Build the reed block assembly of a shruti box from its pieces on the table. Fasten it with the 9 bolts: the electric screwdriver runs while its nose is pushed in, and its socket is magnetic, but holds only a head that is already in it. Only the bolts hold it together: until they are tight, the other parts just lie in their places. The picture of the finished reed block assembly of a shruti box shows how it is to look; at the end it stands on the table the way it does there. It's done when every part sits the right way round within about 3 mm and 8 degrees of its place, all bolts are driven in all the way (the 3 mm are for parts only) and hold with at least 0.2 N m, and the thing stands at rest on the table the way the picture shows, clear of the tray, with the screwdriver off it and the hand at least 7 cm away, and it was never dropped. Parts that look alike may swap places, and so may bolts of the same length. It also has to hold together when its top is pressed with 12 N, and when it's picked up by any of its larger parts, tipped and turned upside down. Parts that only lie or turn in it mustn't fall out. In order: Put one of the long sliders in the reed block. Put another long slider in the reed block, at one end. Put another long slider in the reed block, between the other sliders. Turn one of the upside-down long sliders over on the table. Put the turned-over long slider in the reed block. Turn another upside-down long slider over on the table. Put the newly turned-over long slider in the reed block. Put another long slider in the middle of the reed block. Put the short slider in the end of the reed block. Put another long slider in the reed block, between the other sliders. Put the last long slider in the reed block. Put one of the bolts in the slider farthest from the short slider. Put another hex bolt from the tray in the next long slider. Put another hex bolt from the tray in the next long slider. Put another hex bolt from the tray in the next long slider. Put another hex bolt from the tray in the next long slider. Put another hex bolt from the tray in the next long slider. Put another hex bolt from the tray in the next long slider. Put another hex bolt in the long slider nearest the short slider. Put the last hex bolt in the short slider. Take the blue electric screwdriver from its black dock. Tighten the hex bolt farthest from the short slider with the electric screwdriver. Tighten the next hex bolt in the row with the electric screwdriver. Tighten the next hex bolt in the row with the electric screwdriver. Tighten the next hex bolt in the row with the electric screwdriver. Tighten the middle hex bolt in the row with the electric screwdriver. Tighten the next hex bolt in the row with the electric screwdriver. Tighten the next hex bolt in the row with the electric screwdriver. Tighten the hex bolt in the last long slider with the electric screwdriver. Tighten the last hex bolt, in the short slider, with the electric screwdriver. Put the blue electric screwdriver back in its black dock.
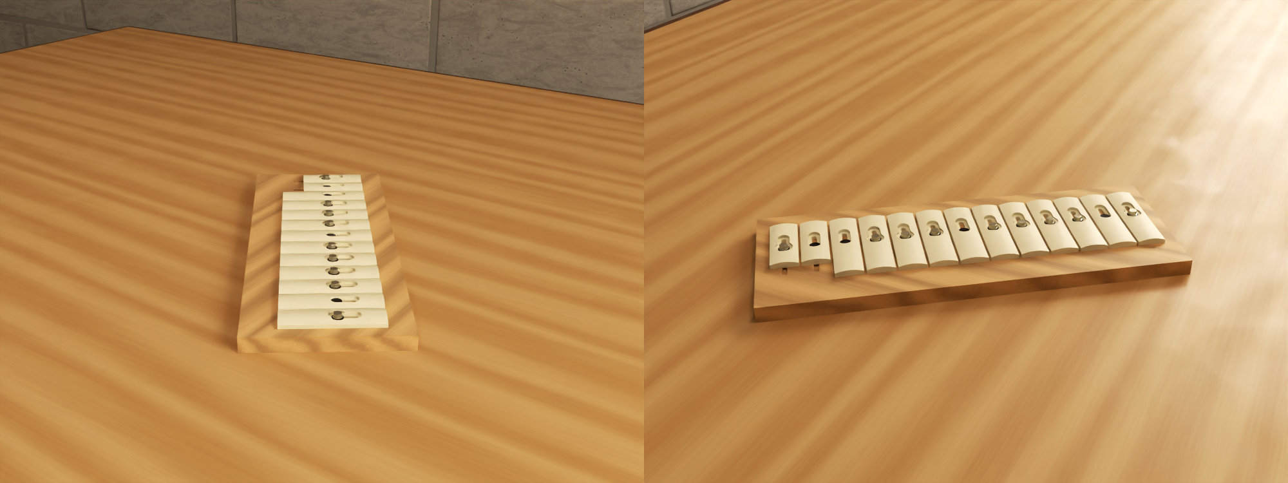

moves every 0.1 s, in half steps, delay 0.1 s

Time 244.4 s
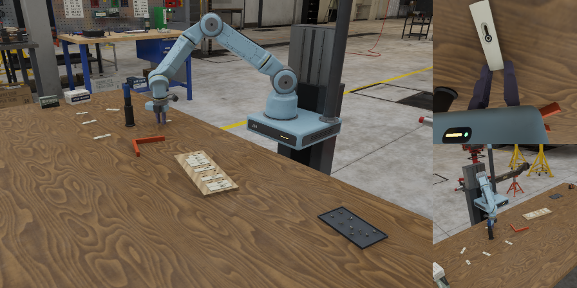C524 R439635621503600506591500460020e493528639

R500508500485500506500
R500506500491500504500
R498504501494500502500
R500500500497500500515
R500500500500500500509
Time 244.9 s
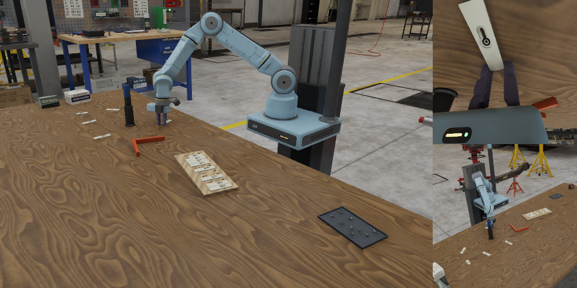C524 R439637621497600493591500460019e494528646

hold
hold
hold
hold
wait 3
Re504492462
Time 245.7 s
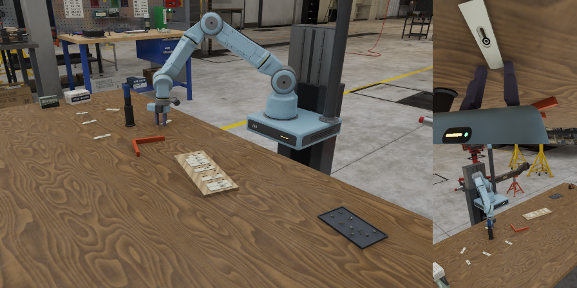C524 R439637621497600493591500460028e494528646

hold
hold
hold
hold
hold
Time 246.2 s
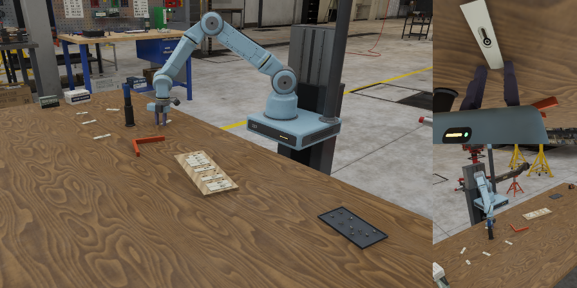C524 R439637621497600493591500460028e494527642

hold
R502492499
R502484499
R502474499502500499500
R502472499504500499500
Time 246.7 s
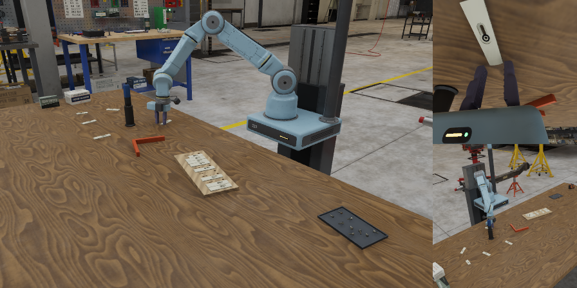C524 R439635621497600493591500459028e495526642

R502476499506500498500
R502486499
R498494501503500498500
hold
hold
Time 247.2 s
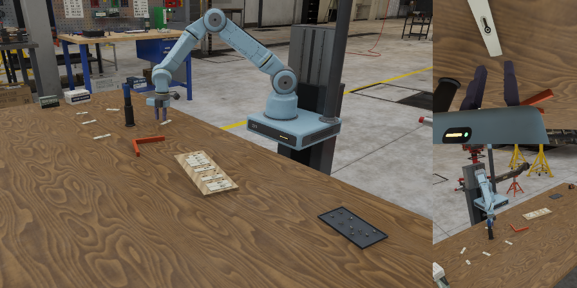C524 R440631620499600497591500459028e497523639

hold
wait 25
R500504500
R501510502
R501516502
R500518503
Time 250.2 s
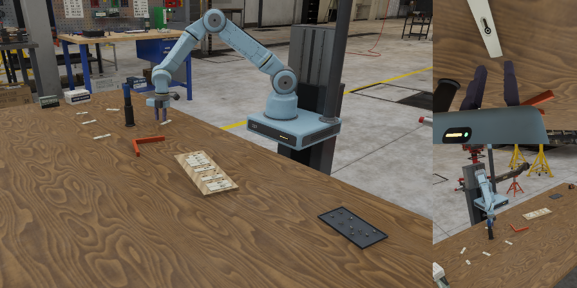C524 R440632621499600497591500460028e497524639

R500518503
R500514503
R501512502
R500510500
R500508500
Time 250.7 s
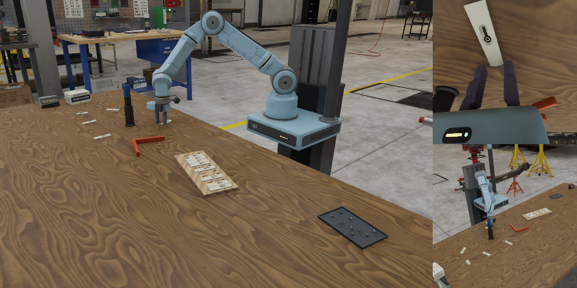C524 R440636621499600497591500459028e495526639

hold
R500502500500502500487
R500500500
hold
R500500500501498502493
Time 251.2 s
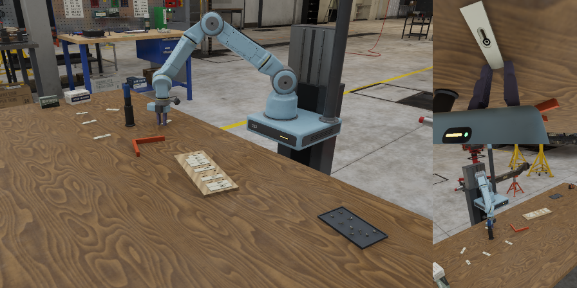C524 R440637621499600497591500459019e494527639

R500500500
R500500500500500500500
hold
hold
hold
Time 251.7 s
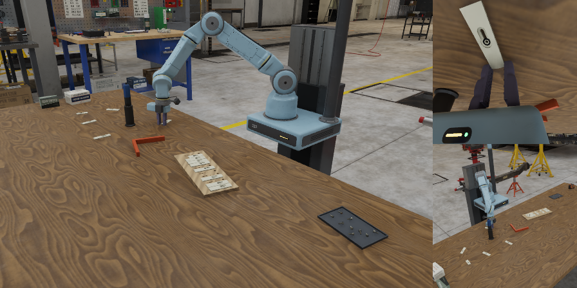C524 R440637621498600497591500459019e495527639

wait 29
R500498500
R502488496
R503476490500502500500
R510462473500506500500
R517456453500508500500
R523456431500512500500
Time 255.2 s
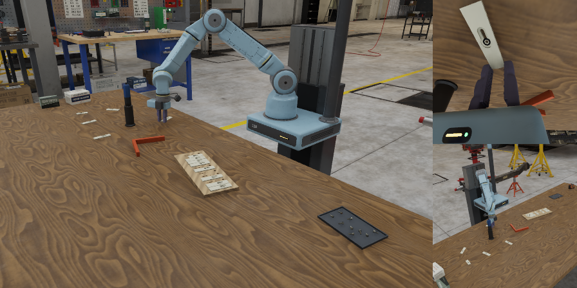C524 R441631617498600497590500456019e497524637

R525464419500516500500
R531472410500518500500
R534480408502518499500
R533484406502516499500
R531486407500516500500
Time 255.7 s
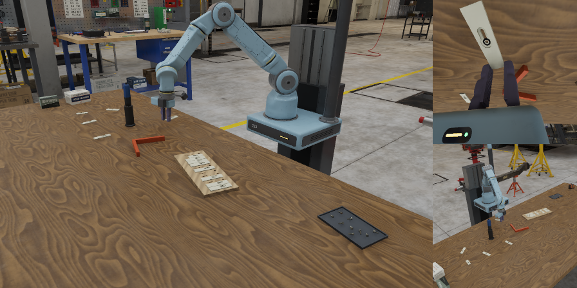C524 R449623594498600498582501443019e504517623

R531486407500516500500
R533490403500518500500
R534494405500518500500
R532496409500518500500
R531498407500518500500
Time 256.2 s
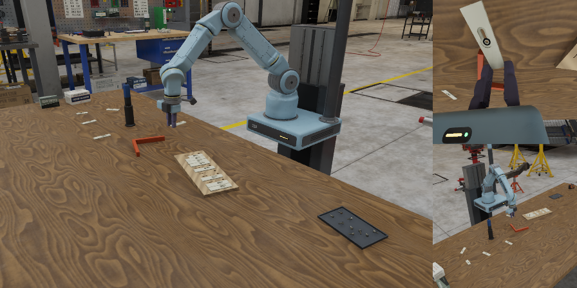C524 R459620568497600498572501430019e511516606

R533500403500518500500
R533502406500516500500
R533504406500516500500
R531506407500518500500
R531508407500518500500
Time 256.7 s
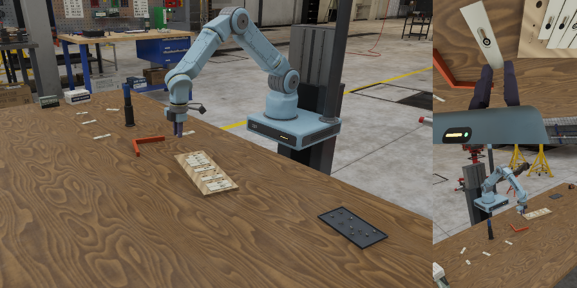C524 R468620543497600499559501419019e517520590

R532512405500518500500
R533516406500518500500
R532520409500516500500
R530526413500516500500
R525532427500514500500
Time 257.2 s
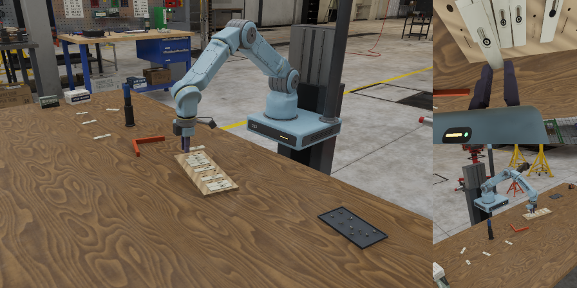C524 R477624517497600500545501411019e523530573

R520534443500510500500
R513530463500506500500
R505526484
R499516496
hold
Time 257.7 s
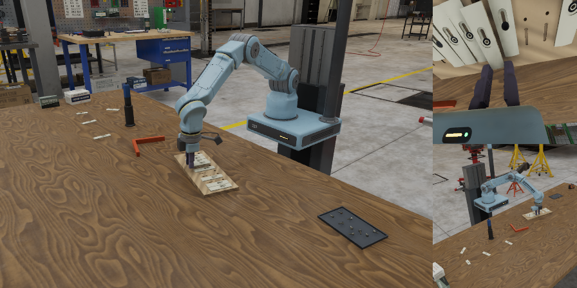C524 R481632506497600501539502408019e525541563

R500500500500502500500
hold
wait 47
R500502500
R500506500
R500508500
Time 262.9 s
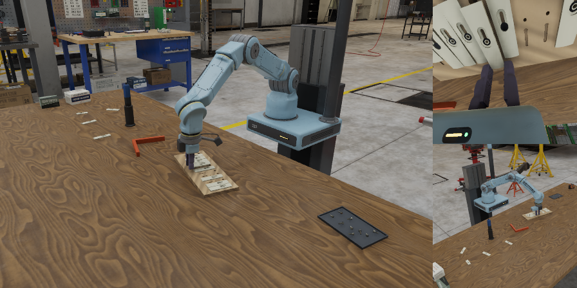C524 R481633506497600501538502407019e525542563

R500506500
R500504500
hold
hold
hold
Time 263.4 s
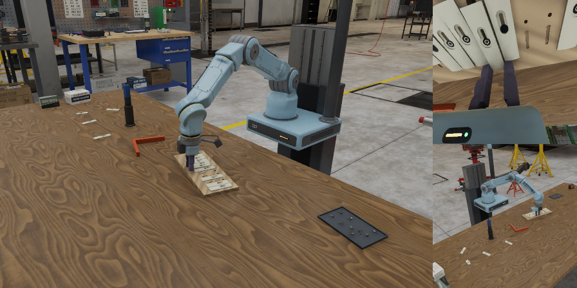C524 R481634506497600501538502407019e525543563

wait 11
R500504500
hold
hold
R500504500500500500514
R500502500500500500505
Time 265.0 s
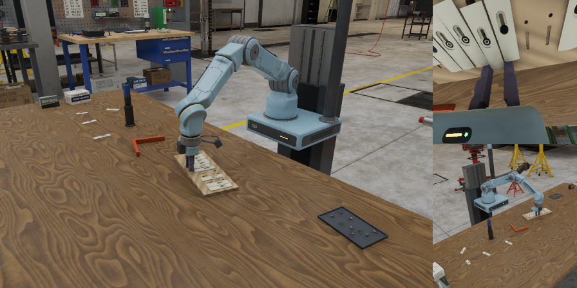C524 R480635506497600501538502408019e525543562

hold
hold
hold
hold
hold
hold
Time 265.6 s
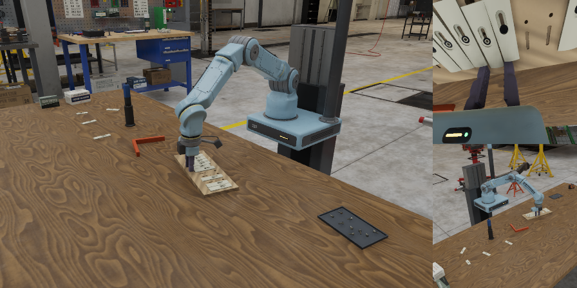C524 R480635506497600501538502408024e525543562

hold
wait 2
Re508500494
hold
R502500499
hold
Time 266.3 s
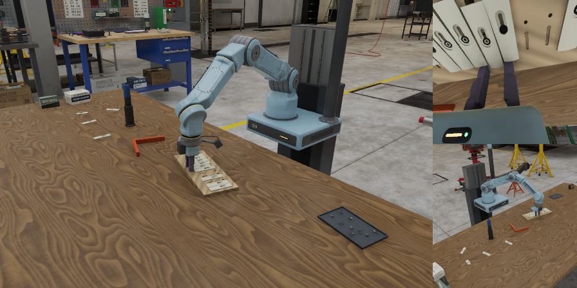C524 R481635506497600501538502408024e526543562

hold
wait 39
R496500498
R494500495
R491500494
R492498496
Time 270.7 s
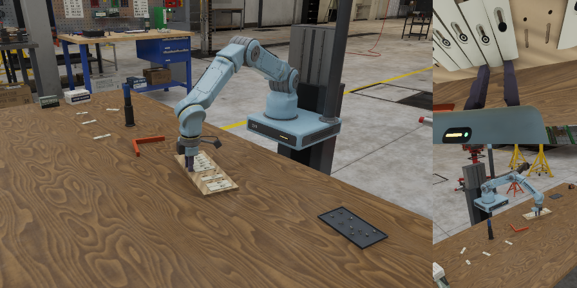C524 R480635505497600501538502408024e525544561

hold
R497500500500498500485
R497500502499496498500
R496500505499496496500
R498500507499494496500
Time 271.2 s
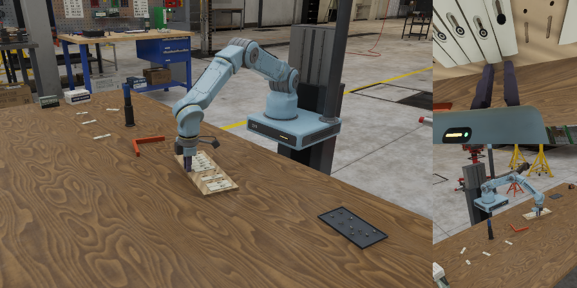C524 R478635505498600500539501408009e524545562

R499500506
R504500505499498498500
R508500504
R508500504
R507500502
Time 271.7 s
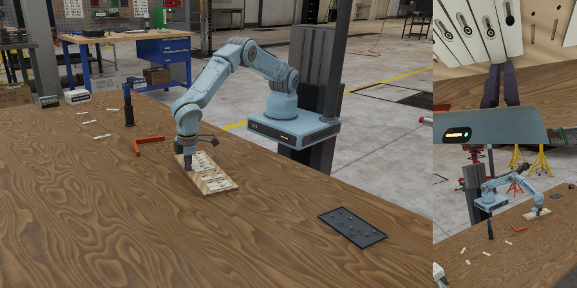C524 R479634507500600500542500409008e523544563

R507500502
R505500504
hold
R500500500
R497500500
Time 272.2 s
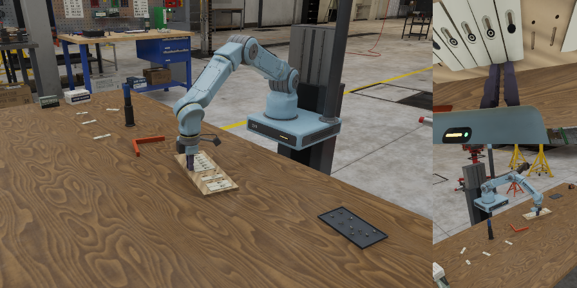C524 R480634507500600500542500409008e524543563

R496500498
hold
hold
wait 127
R500498500
R500488500
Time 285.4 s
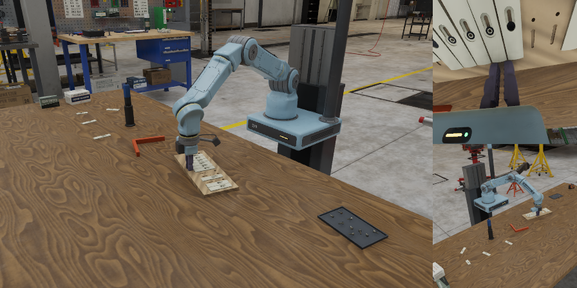C524 R480634507500600500542500409008e524543563

R500476500
R500464500
R500458500
R500464500
R500474500
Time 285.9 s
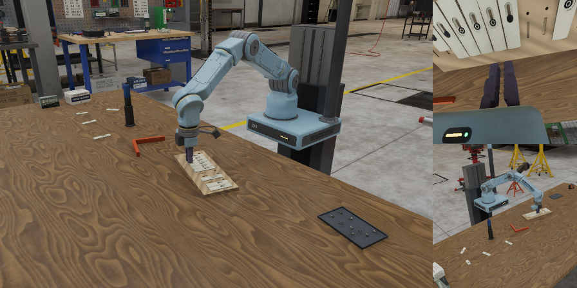C524 R480626507500600499542499409008e525539565

hold
hold
R499500498
hold
R500500500
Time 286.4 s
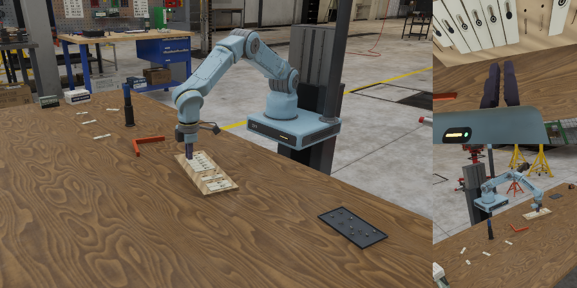C524 R480624507500600500542500409008e525538565

hold
B500495500
B500483500
B500468500
B500456500
B500450500
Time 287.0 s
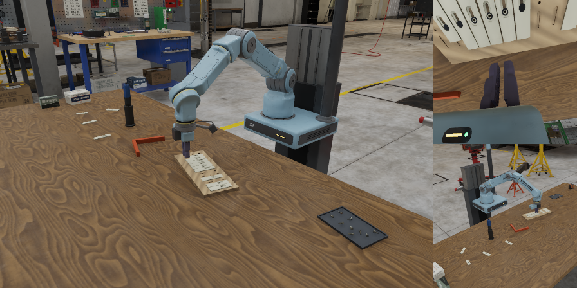C524 R475624512500600500542500409008e521538570

B500451500
B501460500
B501473500
B499488500
hold
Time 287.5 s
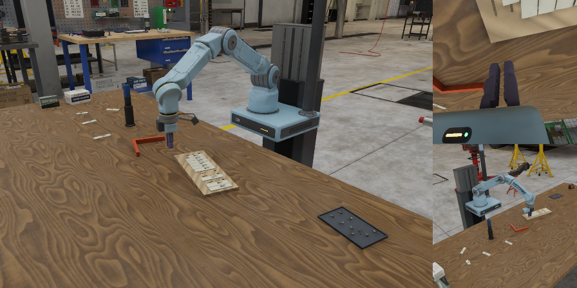C524 R460624530500600500542499409008e506538588

hold
hold
hold
hold
hold
